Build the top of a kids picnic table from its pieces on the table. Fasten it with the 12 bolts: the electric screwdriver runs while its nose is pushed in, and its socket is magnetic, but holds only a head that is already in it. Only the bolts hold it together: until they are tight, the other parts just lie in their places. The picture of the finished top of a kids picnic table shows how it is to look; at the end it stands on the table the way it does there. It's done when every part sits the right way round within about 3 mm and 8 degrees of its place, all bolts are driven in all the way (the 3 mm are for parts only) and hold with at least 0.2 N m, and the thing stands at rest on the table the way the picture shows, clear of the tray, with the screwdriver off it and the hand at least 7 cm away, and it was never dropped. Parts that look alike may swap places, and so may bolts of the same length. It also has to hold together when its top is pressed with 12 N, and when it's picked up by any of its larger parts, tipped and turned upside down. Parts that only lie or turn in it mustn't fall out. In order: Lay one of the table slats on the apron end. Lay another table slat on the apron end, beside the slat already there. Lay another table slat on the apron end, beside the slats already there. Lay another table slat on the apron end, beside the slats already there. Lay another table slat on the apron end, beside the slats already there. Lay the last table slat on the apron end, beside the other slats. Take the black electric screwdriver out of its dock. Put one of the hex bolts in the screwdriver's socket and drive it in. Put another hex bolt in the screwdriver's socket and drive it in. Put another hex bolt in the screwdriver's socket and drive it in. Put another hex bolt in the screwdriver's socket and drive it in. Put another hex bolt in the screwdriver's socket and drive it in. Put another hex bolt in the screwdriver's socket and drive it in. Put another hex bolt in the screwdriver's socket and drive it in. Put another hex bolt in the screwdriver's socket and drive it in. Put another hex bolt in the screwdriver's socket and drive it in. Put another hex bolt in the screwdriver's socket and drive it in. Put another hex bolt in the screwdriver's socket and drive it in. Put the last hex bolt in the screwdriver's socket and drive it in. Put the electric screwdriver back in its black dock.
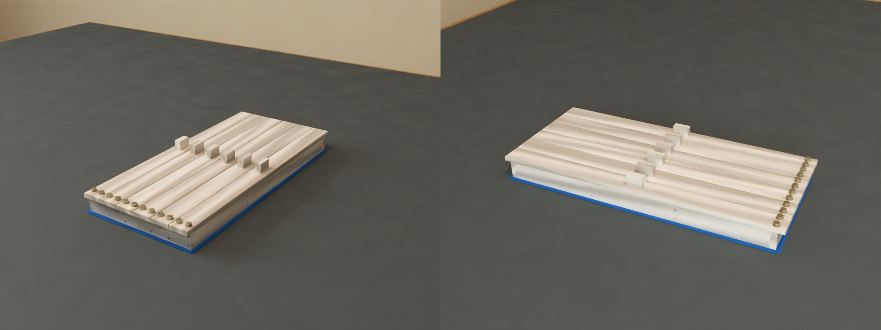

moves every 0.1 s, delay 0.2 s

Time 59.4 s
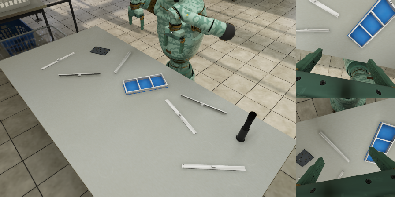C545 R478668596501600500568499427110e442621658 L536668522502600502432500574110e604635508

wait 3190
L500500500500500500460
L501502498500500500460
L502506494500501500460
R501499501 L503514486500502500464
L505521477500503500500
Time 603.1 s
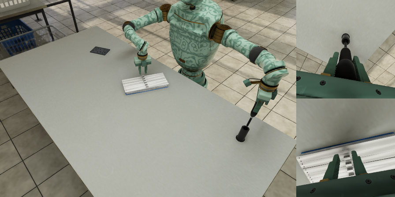C545 R489730544500600501597499526030e463676612 L625684413503600499546500589034e642653478

B500458500
B500449501
L500497501499500500500 B501442501
B501437501
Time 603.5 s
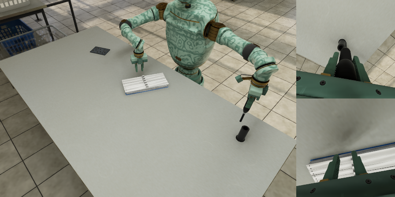C545 R481730553500600501597499526030e455676621 L617684422503600499547500589034e634653488

B500434501
B500433501
B500436500
B500440500
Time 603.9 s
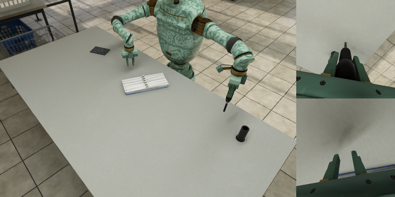C545 R463731571500600501597499526030e437676639 L600684441503600498546500589034e617653507

L500499501 B500447500
B500455501
B500466501
B500477500
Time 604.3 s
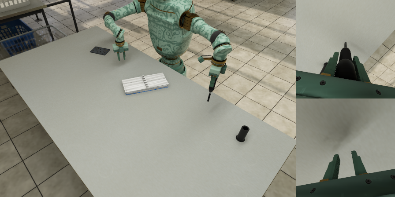C545 R446730590500600501597499526030e420676658 L582683460503600498546500589034e600653526

L502500499
hold
hold
hold
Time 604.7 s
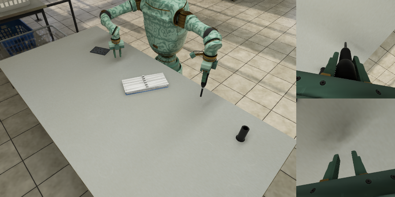C545 R439730598501600501596499526030e413676665 L575683468504600498546500589034e593653533

hold
hold
hold
hold
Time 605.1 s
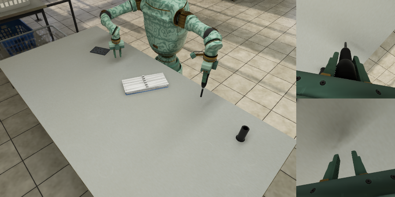C545 R439730598500600501596499526030e413676665 L576683468503600498546500589034e593653533

hold
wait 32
R500499501500500500480
R497500504499500500500
R493500508498500499500
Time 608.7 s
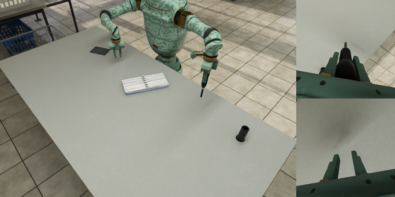C545 R439730597500600501596499526030e413676665 L576684467503600498546500589034e593653533

R485501515496500499500
R478502523495499498500
R470504530493499498500
R464506534492499497500
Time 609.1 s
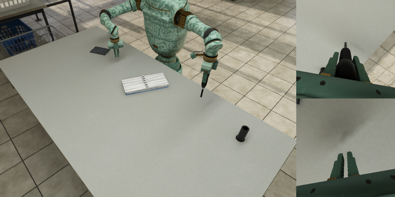C545 R435731602501600497596499527010e410677675 L576684467503600498546500589034e593653533

R461505536491499497500
R461503535492499497500
R463502534492500498500
R466503533492500498500
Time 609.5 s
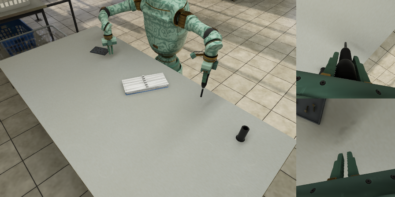C545 R422733614505599487596499528010e408679694 L576683467503600498546500589034e593653533

R467504532492499498500
R466504532493499498500
R471505528494500498500
R478508521495500499500
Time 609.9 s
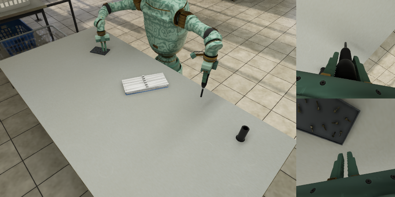C545 R407734628509597475596499529010e410678715 L576683467503600498546500589034e593653533

R487512512497500499500
R494513505
R498511501
R500507500
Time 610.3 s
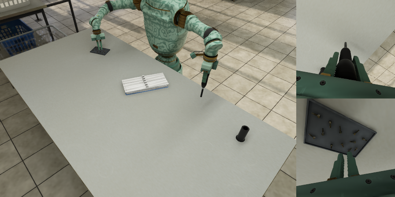C545 R397738637511594469595499530010e413677724 L576683467503600498546500589034e593653533

R500503500
hold
hold
hold
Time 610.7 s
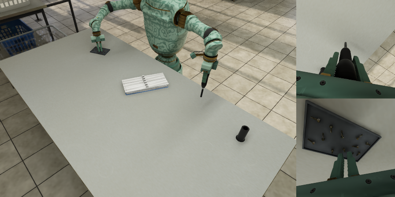C545 R396741637511594469595499530010e413679724 L576683467503600498546500589034e593653533

hold
hold
hold
R501500501
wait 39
R500500500
R500502501
R500503501
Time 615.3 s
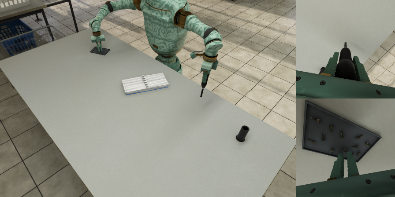C545 R396741637511594469595499530010e414679724 L576683467503600498546500589034e593653533

R500503501
R500503500
R500503500
R500502501
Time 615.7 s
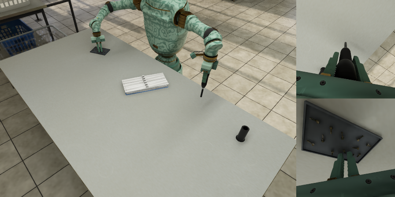C545 R396743637511594469595499530010e414679724 L576683467503600498546500589034e593653533

R500501501
hold
R500500500
hold
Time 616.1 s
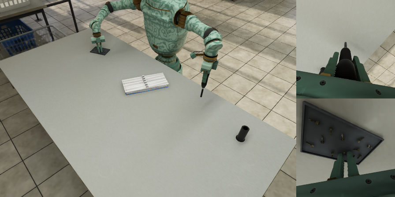C545 R396744637511594469595499530010e414680724 L576683467503600498546500589034e593653533

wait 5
R500500501499500500497
hold
hold
hold
R500500500500500500495
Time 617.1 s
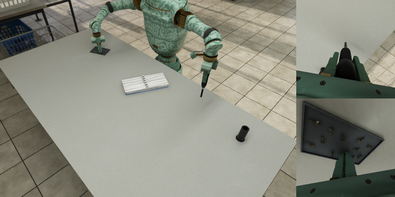C545 R396744637511594468595499530003e414680724 L576683467503600498546500589034e593653533

hold
hold
hold
hold
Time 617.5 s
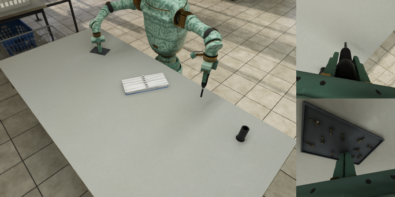C545 R396744637511594468595499530002e414680724 L576683467503600498546500589034e593653533

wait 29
R501499501
R501496501
R501491500500499500500
R501484499500498500500
R502481498501494501500
R503484497502488501500
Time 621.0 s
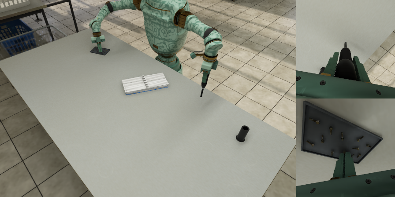C545 R396742637511594468595499530002e414679724 L576683467503600498546500589034e593653533

R505488494502481502500e493493487
R507492491503473503500
R509495490503467503500
R510497489504464503500
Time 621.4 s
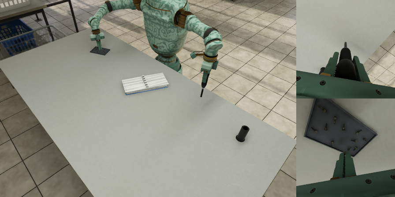C545 R398736636514595472589500546002e412676721 L576683467503600498546500589034e593653533

R510498489504463504500
R509499488503463505500
R509499488502463505500
R509498488501463505500
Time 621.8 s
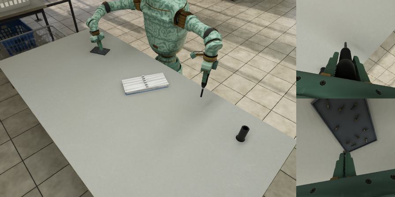C545 R402734631520597488548500587002e408674707 L576683467503600498546500589034e593653533

R508498488500464505500
R507498488499465505500
R507498489499466505500
R508498488499464505500
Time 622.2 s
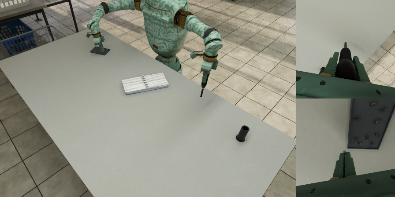C545 R405734626517599499503501600002e406672698 L576683467503600498546500589034e593653533

R508498487499463505500
R508497486498463504500
R508497486496464504500
R508498486495463503500
